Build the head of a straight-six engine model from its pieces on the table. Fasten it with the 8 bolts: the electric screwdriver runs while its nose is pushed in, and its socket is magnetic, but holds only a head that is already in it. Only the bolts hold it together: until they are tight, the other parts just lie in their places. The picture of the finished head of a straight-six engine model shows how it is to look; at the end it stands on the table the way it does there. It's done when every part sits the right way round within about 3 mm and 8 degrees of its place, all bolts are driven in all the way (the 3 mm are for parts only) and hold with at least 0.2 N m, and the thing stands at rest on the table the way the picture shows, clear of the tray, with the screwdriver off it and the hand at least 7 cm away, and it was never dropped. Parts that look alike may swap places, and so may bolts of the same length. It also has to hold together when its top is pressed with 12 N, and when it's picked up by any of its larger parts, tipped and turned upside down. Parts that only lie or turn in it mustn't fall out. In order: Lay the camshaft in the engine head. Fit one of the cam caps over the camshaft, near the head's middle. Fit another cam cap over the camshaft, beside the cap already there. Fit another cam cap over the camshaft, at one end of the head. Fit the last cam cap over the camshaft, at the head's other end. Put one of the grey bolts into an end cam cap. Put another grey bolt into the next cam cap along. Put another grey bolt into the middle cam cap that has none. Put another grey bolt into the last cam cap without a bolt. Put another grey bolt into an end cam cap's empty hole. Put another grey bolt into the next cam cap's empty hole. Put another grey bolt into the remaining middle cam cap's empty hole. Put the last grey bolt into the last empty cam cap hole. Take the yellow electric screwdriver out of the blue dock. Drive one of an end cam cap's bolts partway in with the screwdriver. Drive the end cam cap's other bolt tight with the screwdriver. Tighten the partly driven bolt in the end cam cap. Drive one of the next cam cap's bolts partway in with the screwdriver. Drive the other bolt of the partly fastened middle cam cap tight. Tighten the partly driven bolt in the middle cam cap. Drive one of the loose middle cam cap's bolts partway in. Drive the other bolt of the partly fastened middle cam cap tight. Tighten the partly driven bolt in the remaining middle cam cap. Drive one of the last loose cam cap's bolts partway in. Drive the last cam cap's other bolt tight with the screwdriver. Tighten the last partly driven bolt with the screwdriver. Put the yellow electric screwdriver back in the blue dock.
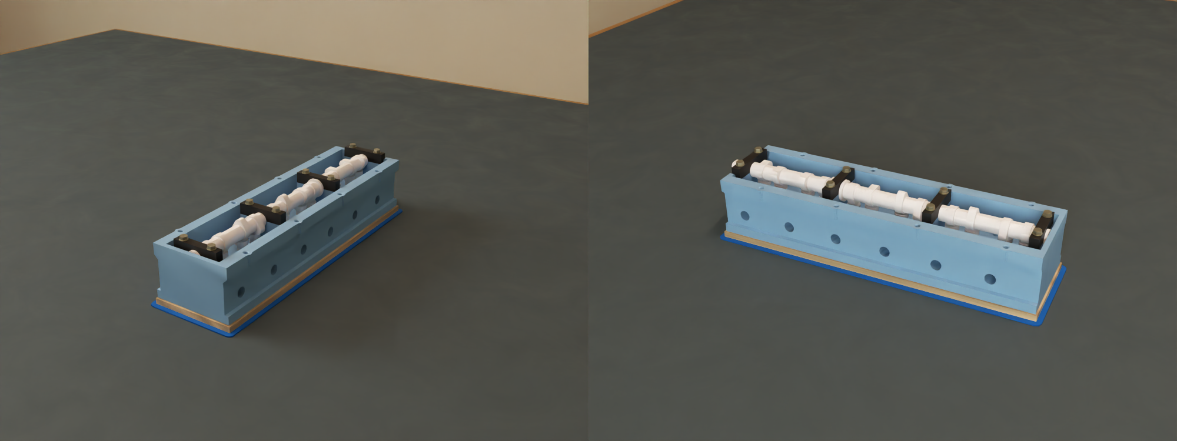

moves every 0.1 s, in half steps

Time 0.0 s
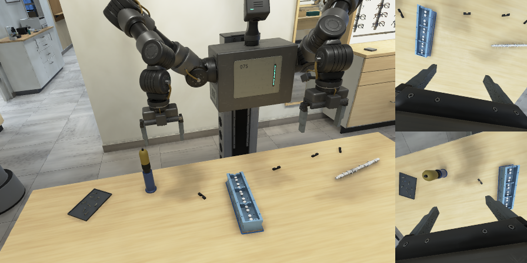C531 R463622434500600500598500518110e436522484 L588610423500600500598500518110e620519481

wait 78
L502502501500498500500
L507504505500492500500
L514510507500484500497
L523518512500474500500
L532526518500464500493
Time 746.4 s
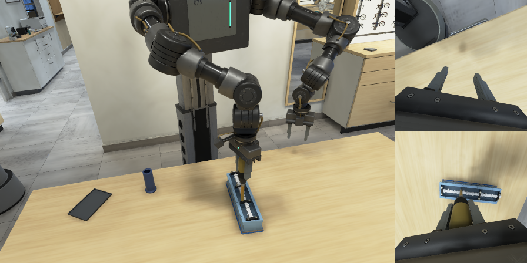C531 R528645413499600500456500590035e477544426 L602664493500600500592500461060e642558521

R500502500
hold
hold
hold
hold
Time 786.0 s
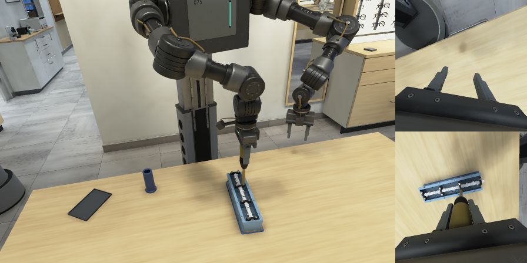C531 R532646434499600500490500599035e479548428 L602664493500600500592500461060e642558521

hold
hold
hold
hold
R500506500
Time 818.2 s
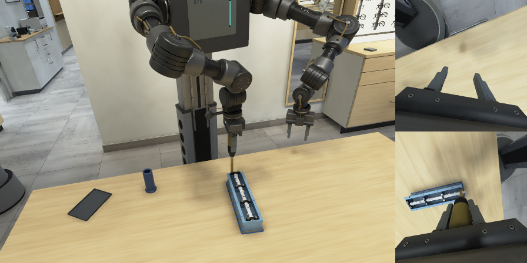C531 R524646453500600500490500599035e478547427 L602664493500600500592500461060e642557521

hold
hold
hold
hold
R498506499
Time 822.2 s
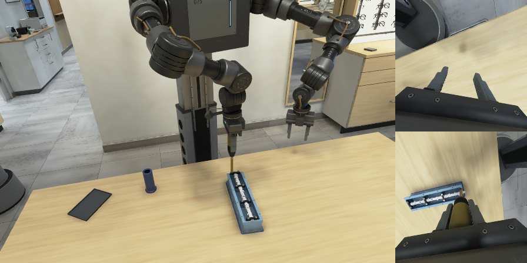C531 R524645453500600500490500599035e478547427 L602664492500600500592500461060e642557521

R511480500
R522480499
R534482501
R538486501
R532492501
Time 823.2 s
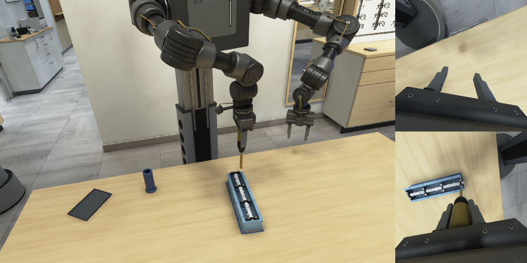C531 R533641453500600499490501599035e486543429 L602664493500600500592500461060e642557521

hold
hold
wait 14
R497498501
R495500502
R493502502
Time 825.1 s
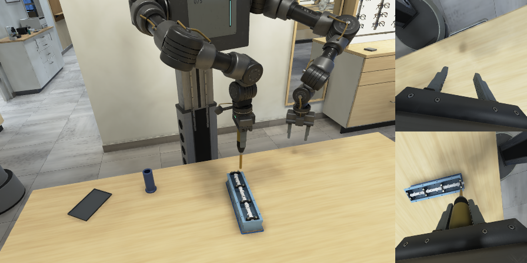C531 R532641454500600499490501599035e485543429 L602664492500600500592500461060e642557521

R490504503
R490506503
R490506503
R493504502
R497504501
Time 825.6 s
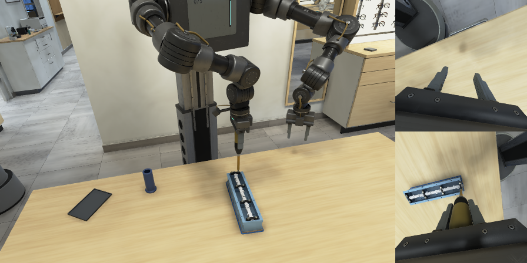C531 R530643454500600499490501599035e484545429 L602664492500600500592500461060e642557521

R500506500
R500504500
R499502502
R499502502
R499502502500512500500
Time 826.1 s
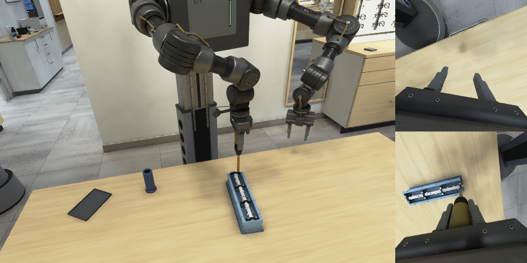C531 R530644454500600499490501600035e484546429 L602664493500600500592500461060e642557521

R500500500502528501500
R500500500503538499500
R500500500500542500500
R500500500500542500500
R499500502500540500500e496506499
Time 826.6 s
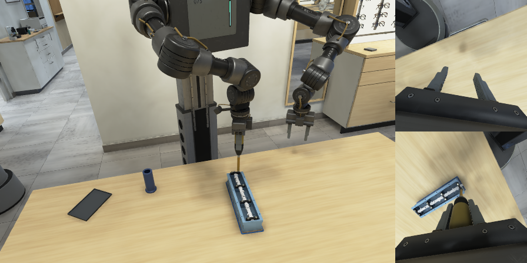C531 R530644454499600500521501598035e483548429 L602664492500600500592500461060e642557521

R499500502500540500500
R500498500500538500500
R501498498500526500500
hold
R500498500500488500500
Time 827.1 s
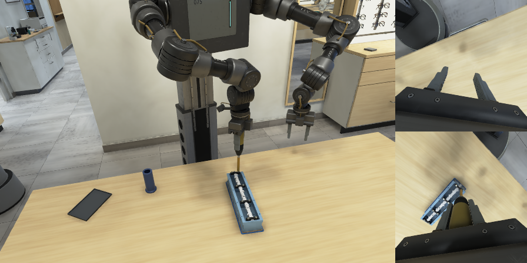C531 R530645454499600500545500589035e482550429 L602664492500600500592500461060e642558521

R499498502500470500500
R499498502498462499500
R499498502500460500500
R499498502500460500500e505486498
R499498502500460500500
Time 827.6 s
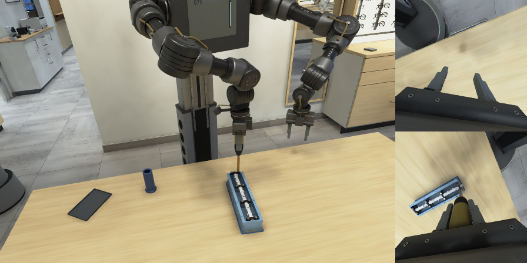C531 R530645454500600500513500599035e483548429 L602664493500600500592500461060e642558521

R499498502500460500500
R499498502500460500500
R499498502500474500500
hold
R500498500502498501500
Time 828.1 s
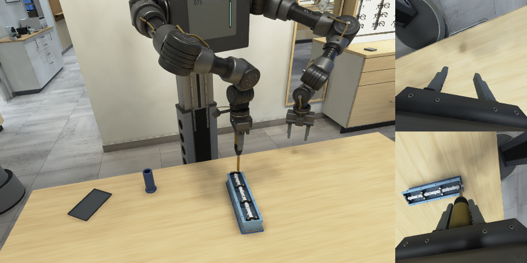C531 R530645454500600499490501599035e484546429 L602664492500600500592500461060e642558521

hold
hold
hold
hold
hold
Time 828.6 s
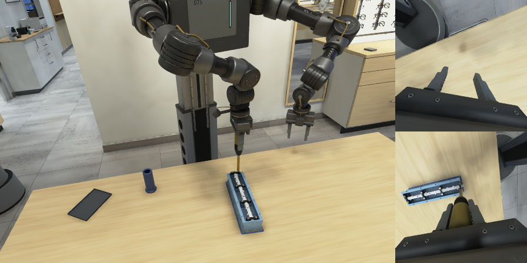C531 R530645454499600500489500599035e484546429 L602664492500600500592500461060e642558521

hold
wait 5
R499500502
R499502502
R499504502
R499506502
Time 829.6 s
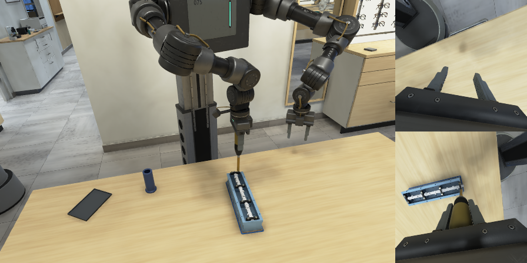C531 R530645454499600500489500599035e484546429 L602664493500600500592500461060e642558521

hold
hold
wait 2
R497506501
hold
hold
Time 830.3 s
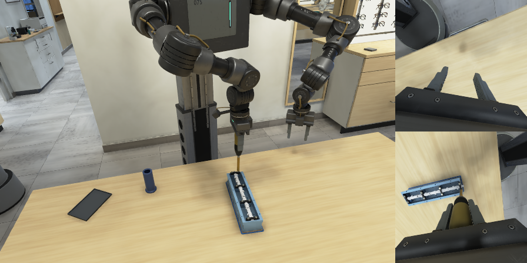C531 R530645454500600499489501599035e484547429 L602664493500600500592500461060e642558521

R499504502
hold
hold
hold
hold
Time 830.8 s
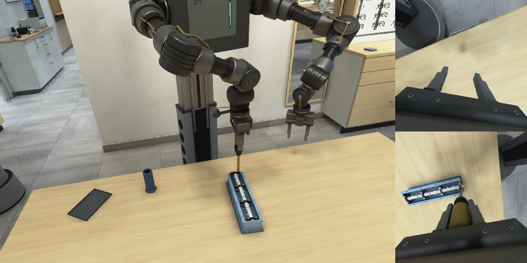C531 R530645454499600499489501599035e484547429 L602664493500600500592500461060e642558521

hold
hold
R497506501
hold
hold
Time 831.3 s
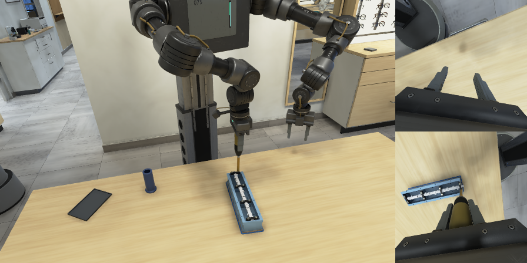C531 R530645454500600499489501599035e484547429 L602664493500600500592500461060e642558521

hold
hold
hold
R497506501
hold
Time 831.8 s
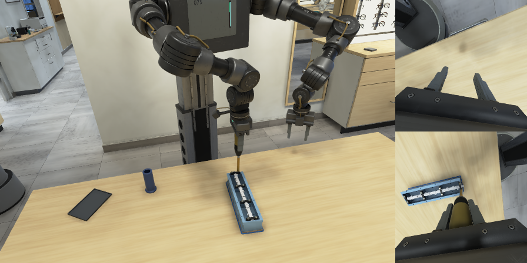C531 R530646454500600499489501599035e484547429 L602664493500600500592500461060e642558521

hold
R500506500
hold
hold
hold
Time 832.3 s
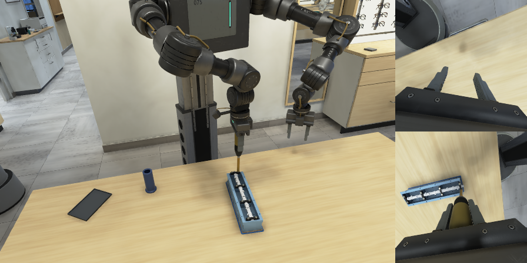C531 R530646454499600500489500599035e484547429 L602664493500600500592500461060e642558521

hold
hold
R499506502
hold
hold
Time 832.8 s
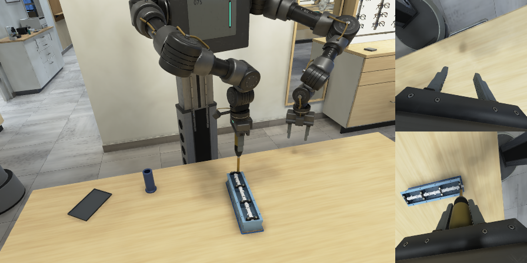C531 R530646454499600499489501599035e484547429 L602664493500600500592500461060e642558521

hold
hold
R497506501
hold
hold
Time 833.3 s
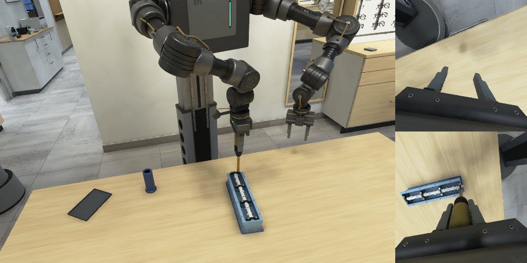C531 R530646454500600499489501599035e484548429 L602664493500600500592500461060e642558521

hold
hold
hold
hold
R499506502
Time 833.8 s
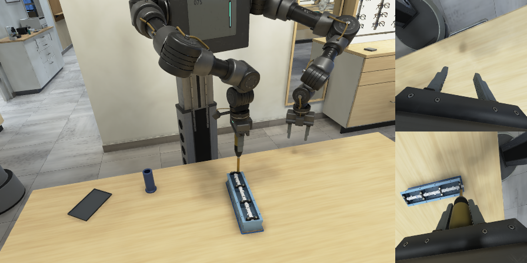C531 R530646454500600499489501599035e484548429 L602664493500600500592500461060e642558521

hold
hold
hold
hold
hold
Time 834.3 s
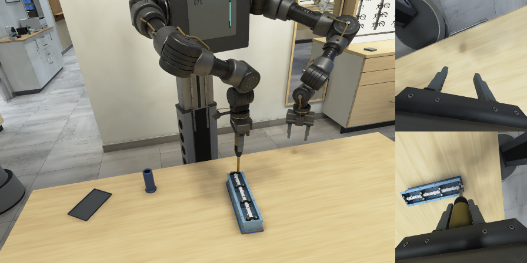C531 R530647454499600499489501599035e484548429 L602664493500600500592500461060e642558521

hold
R497506501
hold
hold
hold
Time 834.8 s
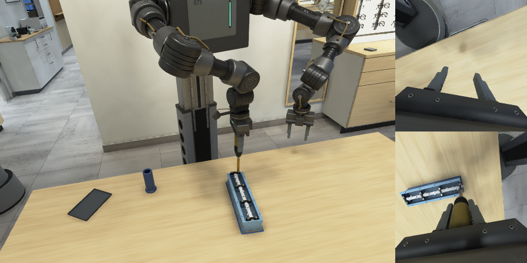C531 R530647454500600499489501599035e484548429 L602664493500600500592500461060e642558521

hold
hold
hold
hold
R498506499
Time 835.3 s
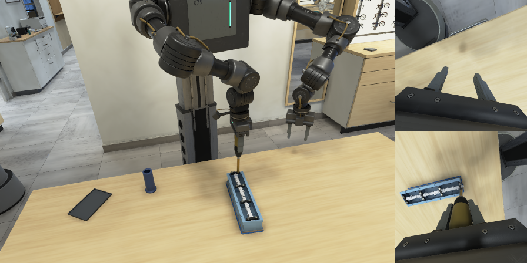C531 R530647454500600499489501599035e484548429 L602664493500600500592500461060e642558521

hold
hold
hold
hold
hold
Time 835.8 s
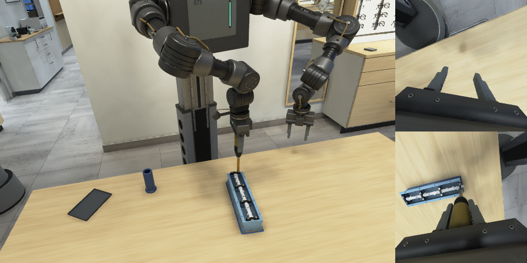C531 R530647454500600500489500599035e484548429 L602664493500600500592500461060e642558521

R500502500
R500500500
R500500500
R497500501
R497500501
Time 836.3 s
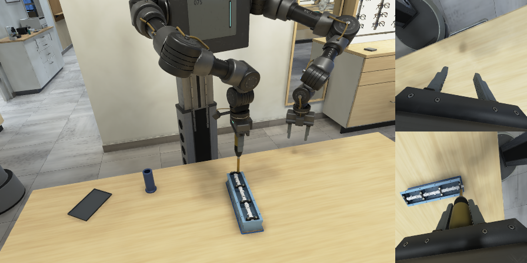C531 R530646454499600500489500599035e484548429 L602664493500600500592500461060e642558521

hold
hold
hold
hold
hold
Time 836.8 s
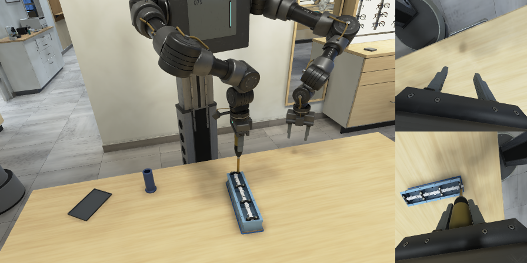C531 R530646454500600500489500599035e484548429 L602664493500600500592500461060e642558521

hold
hold
hold
hold
hold
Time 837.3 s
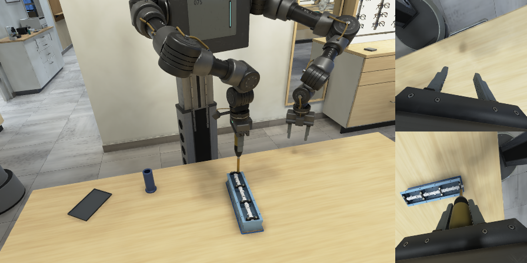C531 R530646454500600500489500599035e484548429 L602664493500600500592500461060e642558521

hold
R500500500
hold
R499498502
R497494501
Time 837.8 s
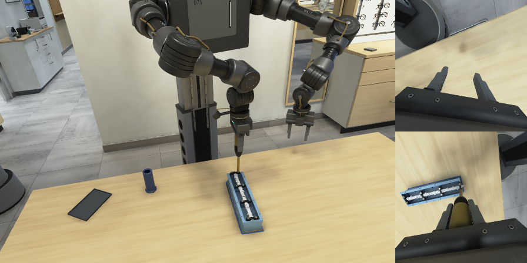C531 R530646454500600500489500599035e484548429 L602664492500600500592500461060e642558521

R497490501
R496486501e499486497
R493486502
R491492501
R487498500
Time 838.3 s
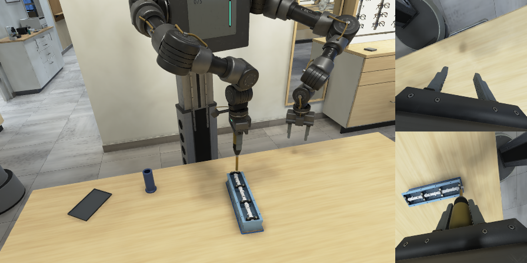C531 R529644454499600500489500599035e483546428 L602664493500600500592500461060e642557521

R488498498
R488498498
R488496498
R487496500
R487496500
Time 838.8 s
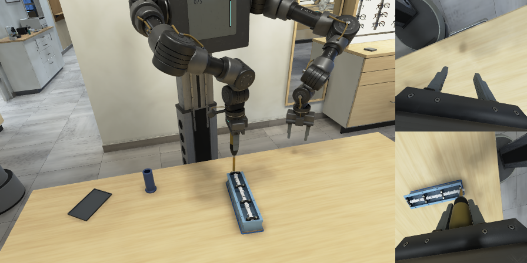C531 R526644454499600500489500599035e480546427 L602664492500600500592500461060e642557521

R488498498
R490500499
R494502500
R496502501
R497502501
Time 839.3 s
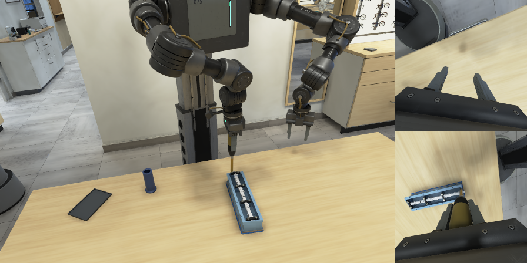C531 R524645453499600500489500599035e478546427 L602664492500600500592500461060e642557521

hold
R500502500
hold
R499500502
hold
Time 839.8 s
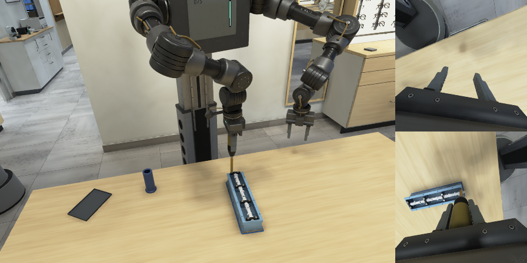C531 R524645454499600500489500599035e478546427 L602664493500600500592500461060e642557521

hold
hold
hold
hold
hold
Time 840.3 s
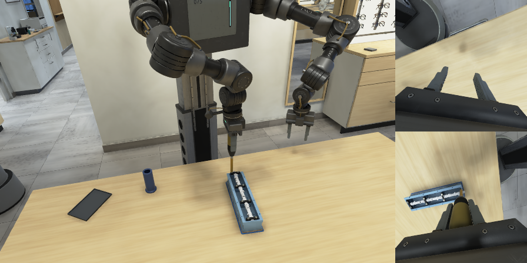C531 R524645454499600500489500599035e478546427 L602664493500600500592500461060e642558521

hold
hold
hold
hold
hold
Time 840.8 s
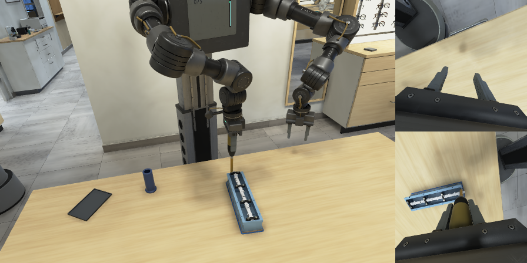C531 R524645454499600500489500599035e478546427 L602664493500600500592500461060e642557521

hold
hold
hold
R500498500
R500496500500494500500
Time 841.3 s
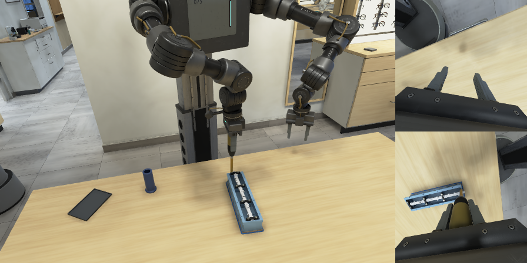C531 R523645454499600500489500599035e478546427 L602664493500600500592500461060e642557521

R500494500500488500500
R500494500500476500500
R500494500500464500500e507484498
R500494500500462500500
R502496501500468500500
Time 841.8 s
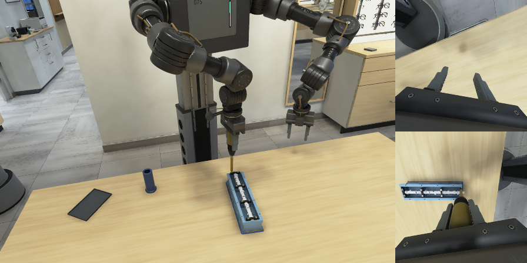C531 R524644454499600500466500594035e479544426 L602664493500600500592500461060e642558521

R500500500500478500500
R500504500500488500500
R498504499
R500502500
R500500500
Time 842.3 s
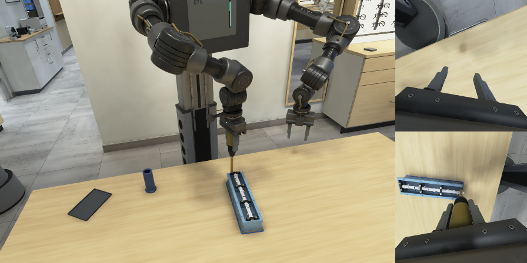C531 R524645453499600500456500590035e480544427 L602664492500600500592500461060e642558521

R500500500
R500502500
hold
hold
hold
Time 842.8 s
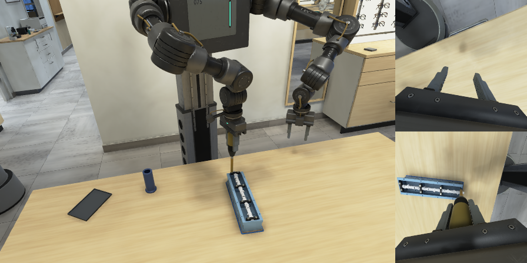C531 R524645453499600500456500590035e480544427 L602664493500600500592500461060e642558521

hold
hold
hold
hold
hold
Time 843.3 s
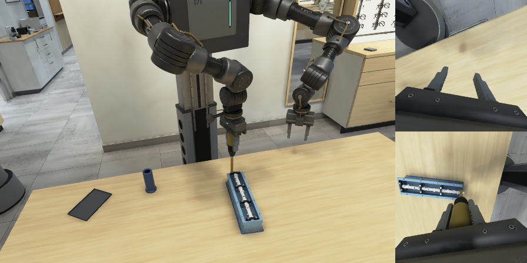C531 R524645453499600500456500590035e480544427 L602664493500600500592500461060e642558521

hold
hold
hold
hold
hold
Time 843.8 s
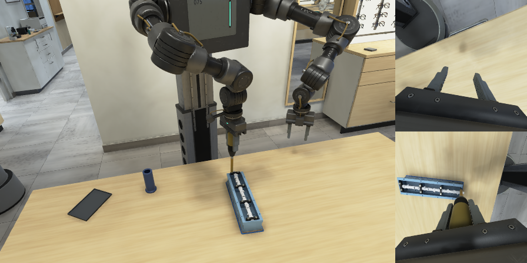C531 R524645453499600500456500590035e480544427 L602664493500600500592500461060e642558521

R500500500
hold
R500496500500494500500
R499494502500486500500
R499492502500474500500
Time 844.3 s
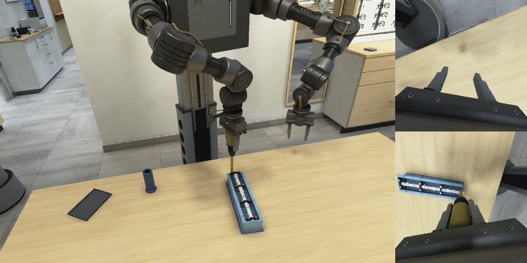C531 R524645453499600500452499588035e480544427 L602664492500600500592500461060e642558521

R500492500500464500500
R500494500501462498500
R500498500501468498500e506488500
R498500499498478499500
R500502500500488500500
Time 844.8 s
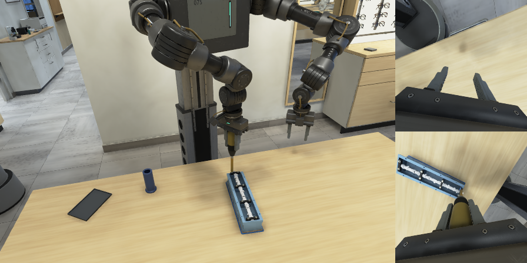C531 R524645453500600500429500570035e481541426 L602664492500600500592500461060e642558521

R499502502
R499502502
hold
R500500500
R500500500
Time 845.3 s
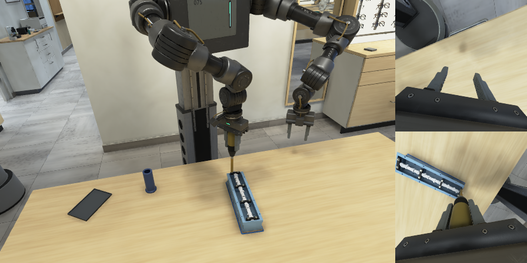C531 R524645453499600500428499569035e481542427 L602664492500600500592500461060e642558521

hold
hold
hold
hold
hold
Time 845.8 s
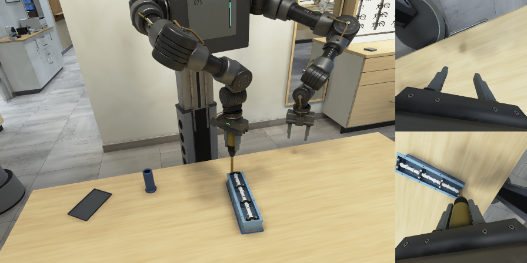C531 R524645453499600500428499570035e481542427 L602664493500600500592500461060e642558521

hold
hold
hold
hold
hold
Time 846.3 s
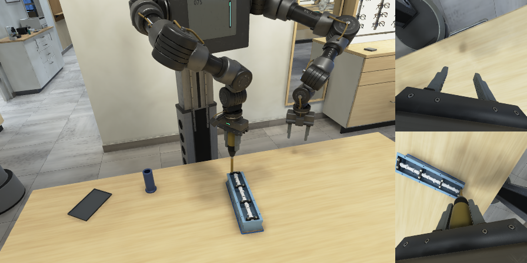C531 R524645453499600500428499570035e481542427 L602664493500600500592500461060e642558521

hold
hold
hold
R499502502
R497504501
